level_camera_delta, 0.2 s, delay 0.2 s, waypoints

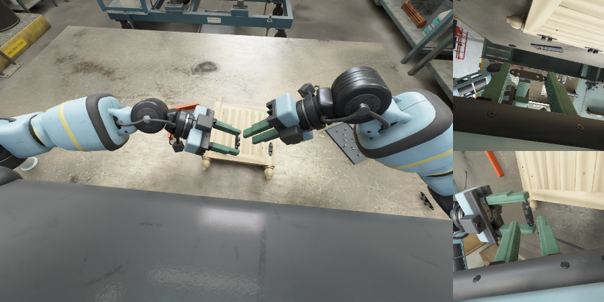R 64 338 216, -72 70 7, 69 72 -6, 26. L 22 370 219, 91 41 -9, 10 0 100, 51. Base. Head 5 63. Camera 1250, 0 89 46, 100 0 0

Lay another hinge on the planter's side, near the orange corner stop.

R477521500501499500500 L500500500501501501498 B500500500
